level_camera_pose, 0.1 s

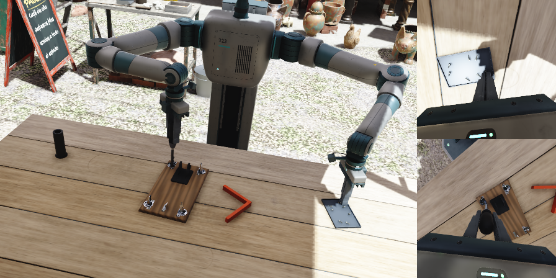R -72 820 1257, 0 100 0, 60 0 -80, 33. L 587 966 1119, 5 100 0, -7 0 100, 2. Base. Camera 982, 4 54 84, 100 -8 0
R482705564500600500560500420033 L647741530505600500493500600002 B500500500

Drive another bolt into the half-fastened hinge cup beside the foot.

R482705564500600500560500420023 L647742530505600500493500600000
